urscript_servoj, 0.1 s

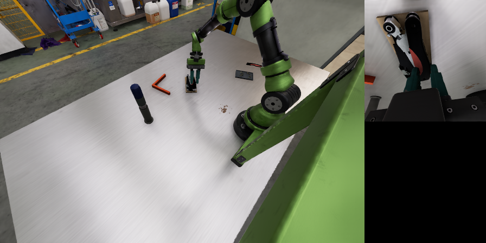R joints 8 42 -4 91 -6 82 -6, 403 -22 43, -29 31 -91, -63 -77 -6, 23. Camera 29 451 532, 38 -38 -84, -70 -71 0
servoj([0.1365, 0.7286, -0.0715, 1.5822, -0.0987, 1.4357, -0.1033])
rq_move(193)

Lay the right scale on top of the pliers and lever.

servoj([0.1333, 0.7355, -0.0685, 1.5809, -0.0910, 1.4253, -0.0990])
rq_move(206)
